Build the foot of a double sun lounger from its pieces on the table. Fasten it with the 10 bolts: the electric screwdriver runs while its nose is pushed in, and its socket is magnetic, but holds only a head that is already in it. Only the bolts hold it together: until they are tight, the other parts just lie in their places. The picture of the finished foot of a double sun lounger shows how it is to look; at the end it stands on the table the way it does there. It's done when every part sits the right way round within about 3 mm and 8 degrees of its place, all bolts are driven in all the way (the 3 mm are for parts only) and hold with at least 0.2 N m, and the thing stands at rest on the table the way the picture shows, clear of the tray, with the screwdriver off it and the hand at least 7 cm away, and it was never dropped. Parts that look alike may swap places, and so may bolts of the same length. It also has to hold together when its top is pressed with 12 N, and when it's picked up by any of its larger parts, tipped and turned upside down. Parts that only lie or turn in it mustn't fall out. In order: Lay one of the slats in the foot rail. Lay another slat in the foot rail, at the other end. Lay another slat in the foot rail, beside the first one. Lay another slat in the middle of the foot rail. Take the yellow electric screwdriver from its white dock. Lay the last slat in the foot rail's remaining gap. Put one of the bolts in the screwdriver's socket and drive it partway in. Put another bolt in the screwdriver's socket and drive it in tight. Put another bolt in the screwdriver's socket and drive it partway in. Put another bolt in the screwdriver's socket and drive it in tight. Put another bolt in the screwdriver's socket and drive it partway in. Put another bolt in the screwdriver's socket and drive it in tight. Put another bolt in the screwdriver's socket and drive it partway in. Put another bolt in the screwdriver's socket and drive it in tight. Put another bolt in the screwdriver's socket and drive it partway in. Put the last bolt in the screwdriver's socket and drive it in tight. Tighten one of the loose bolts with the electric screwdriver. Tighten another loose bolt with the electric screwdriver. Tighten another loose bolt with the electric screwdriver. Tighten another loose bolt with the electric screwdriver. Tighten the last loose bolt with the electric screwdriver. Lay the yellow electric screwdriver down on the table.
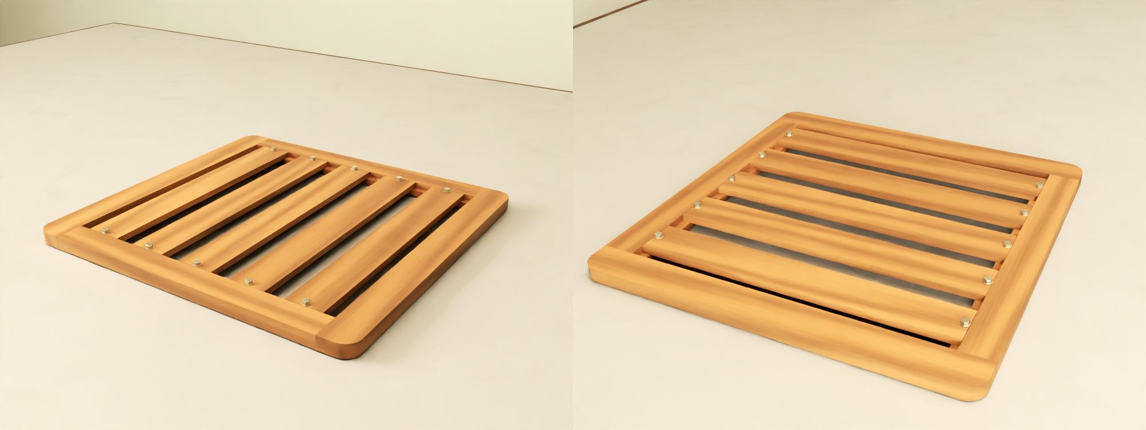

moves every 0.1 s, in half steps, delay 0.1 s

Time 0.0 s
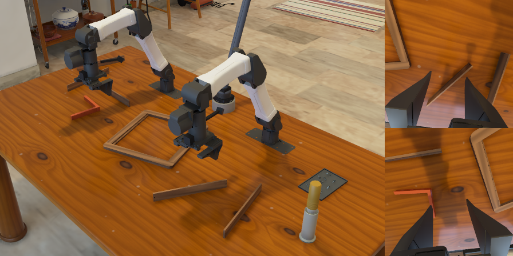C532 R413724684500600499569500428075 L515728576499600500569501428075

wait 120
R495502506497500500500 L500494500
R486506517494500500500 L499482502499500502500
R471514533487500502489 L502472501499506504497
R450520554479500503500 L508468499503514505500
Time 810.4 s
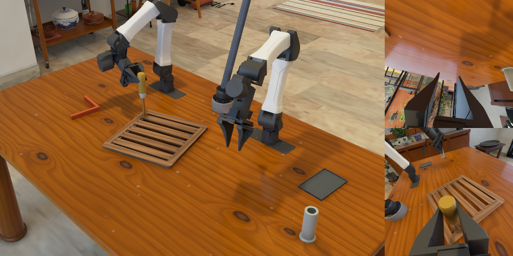C532 R454708677552541425418502443031 L537716571467578447583496444040

R501494498498500499500
hold
hold
R498494499498500499500
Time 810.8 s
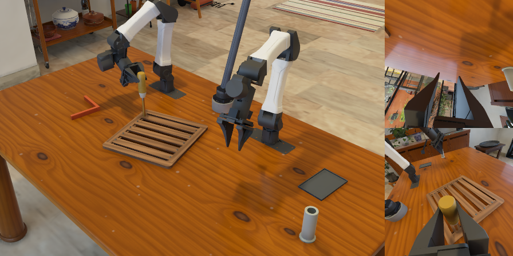C532 R454707677552540425418501443031 L537716571467578447583496444040

hold
hold
R501494498
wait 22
R504496501499500502500
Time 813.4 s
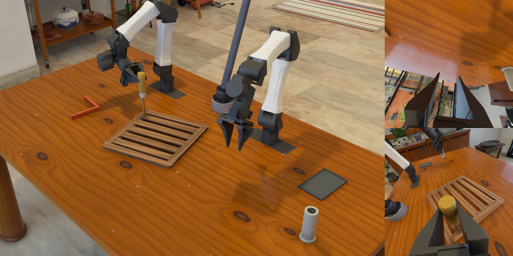C532 R454707677553540425418502443031 L537716571467578447583496444040

R510500501498500506500
R523502504497502513500
R534504506494502522500
R545506510492502527500
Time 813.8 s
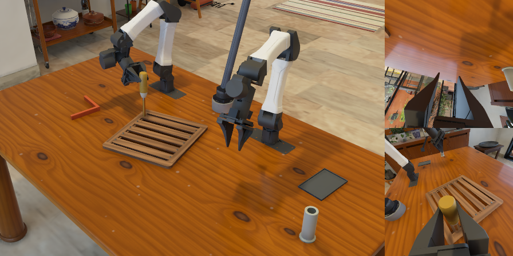C532 R457708677549542424418495444031 L537716571467578447583496444040

R549510511491502532500
R550510512490502533500
R552510511491502535500
R546506508489502530500
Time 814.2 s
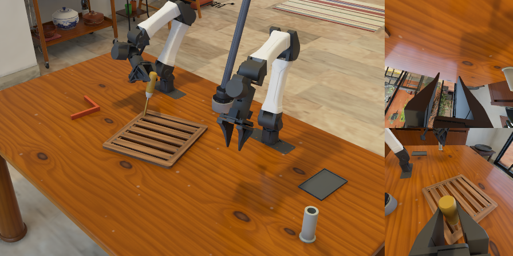C532 R467709679537548421421472446031 L537716571467578447583496444040

R536502505489502525500
R526494504491500516500
R517486502492498509500
R511474499
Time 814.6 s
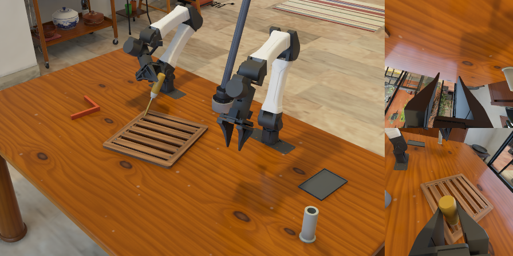C532 R472710681530550419424461448031 L537716571467578447583496444040

R508462497495496503500
R501456490
R493460481495496503500
R486474467495494503500
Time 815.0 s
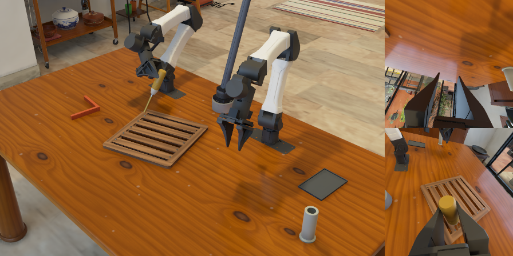C532 R472705679530550419425460447031 L537716571467578447583496444040

R481490457495494503500
R480500453495494503500
R481504454497494503500
R486502461
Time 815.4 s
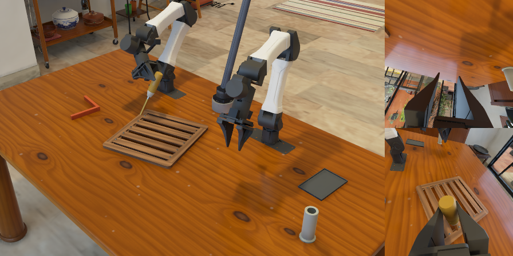C532 R469706673532551420426460445031 L537716571467578447583496444040

R491498471495494503500
R493494481493496502500
hold
hold
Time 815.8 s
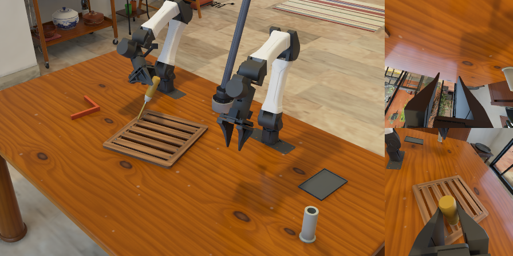C532 R467708669533553422427461443031 L537716571467578447583496444040

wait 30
R501488496
R503490497492496501500
R503494500
R504496501493496499500
R503498500
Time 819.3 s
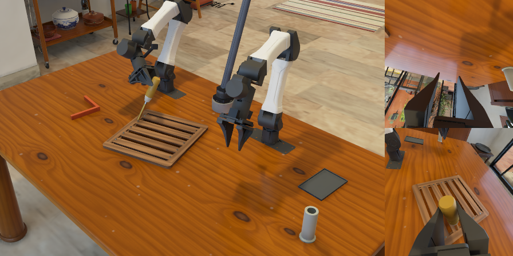C532 R467709669533553422427461444031 L537716571467578447583496444040

R501496498493498499500
R500496497494498500500
R495496496496500502500
R491496495496502505500
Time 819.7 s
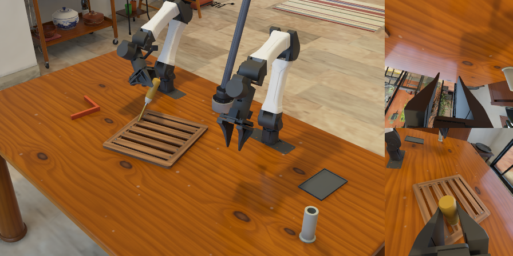C532 R467711669533553422427462444031 L537716571467578447583496444040

R488496495
R482496493497502503500
R465490488502498489500
R445484484508496473500
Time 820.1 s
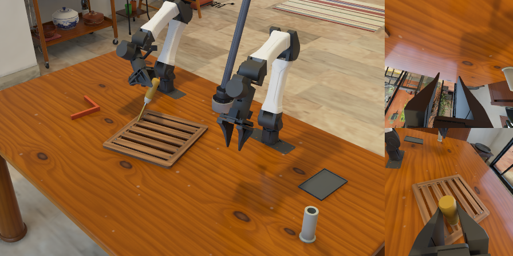C532 R466710669533552422426463444031 L537716571467578447583496444040

R434482482509494463500
R432486483507494458500
R434490485506496460500
R442494487506498466500
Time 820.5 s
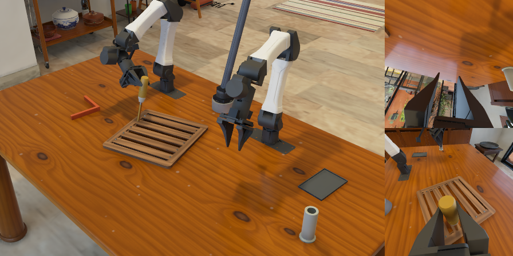C532 R455707667550546426421489440031 L537716571467578447583496444040

R463498491503498479500
hold
hold
hold
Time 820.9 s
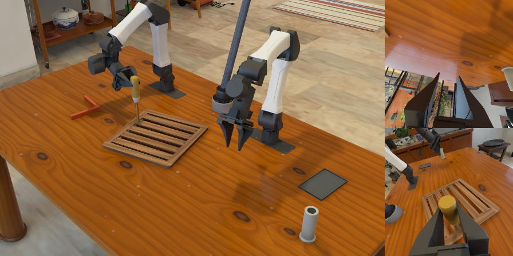C532 R449706665556540428421502439031 L537716571467578447583496444040

hold
hold
hold
hold
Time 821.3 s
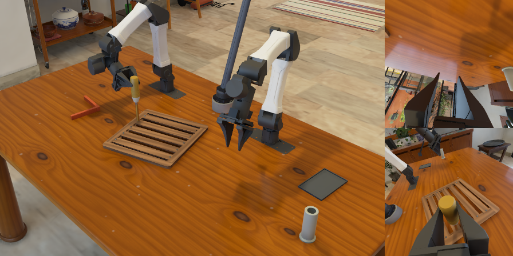C532 R449706665556540428421502439031 L537716571467578447583496444040

hold
hold
hold
hold
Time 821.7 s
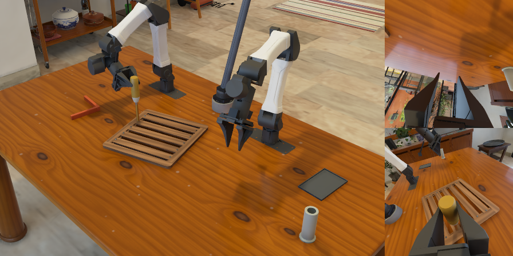C532 R449706665556540428421502439031 L537716571467578447583496444040

hold
hold
hold
hold
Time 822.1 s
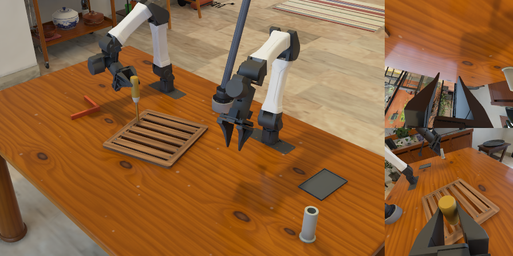C532 R449706665556540428421502439031 L537716571467578447583496444040

hold
hold
hold
hold
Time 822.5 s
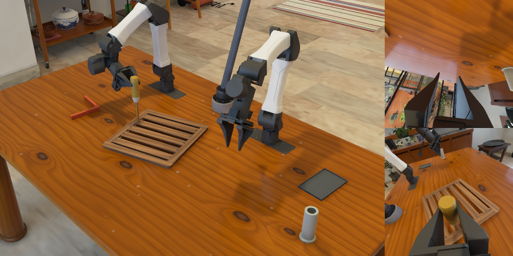C532 R449706665556540428421502439031 L537716571467578447583496444040

hold
hold
hold
hold
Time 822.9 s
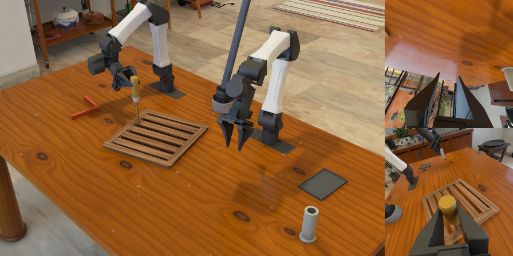C532 R449706665556540428421502439031 L537716571467578447583496444040

hold
hold
hold
hold
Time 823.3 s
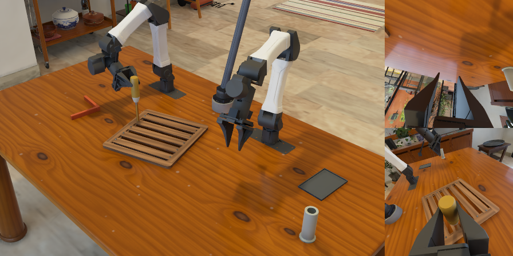C532 R449706665556540428421502439031 L537716571467578447583496444040

hold
hold
R498500499
R500498500496498502500
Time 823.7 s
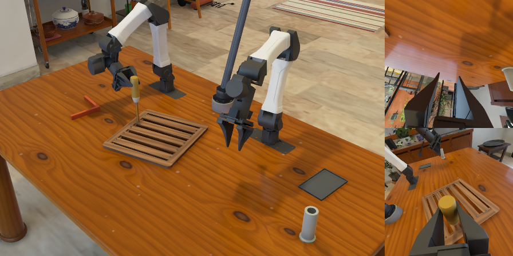C532 R449706665556540428421502439031 L537716571467578447583496444040

R504498501495500503500
R514498502495500506500
R527500502494500516500
R540504506493500523500
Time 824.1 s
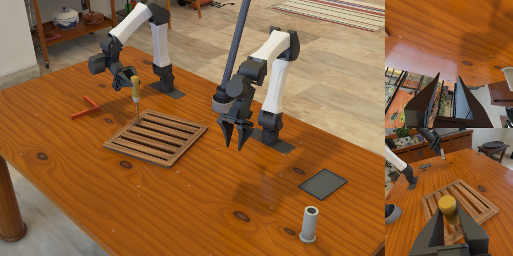C532 R450706666555540427421499439031 L537716571467578447583496444040

R549508508494502532500
R553512509493504536500
R553514509493506539500
R549512508491506537500
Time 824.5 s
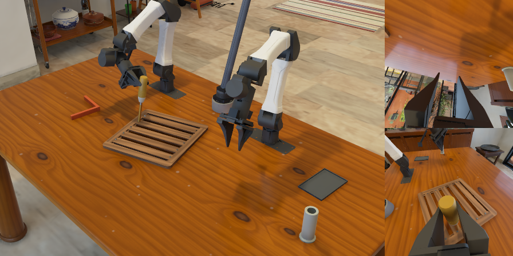C532 R460708667546547424422480440031 L537716571467578447583496444040

R540504506491504532500
R529496504490502526500
R520488501490500518500
R514482499
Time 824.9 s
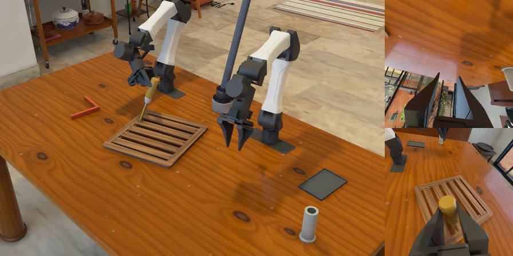C532 R467710669534553422426464443031 L537716571467578447583496444040

R507480498
R503480497
hold
R501484496493498502500
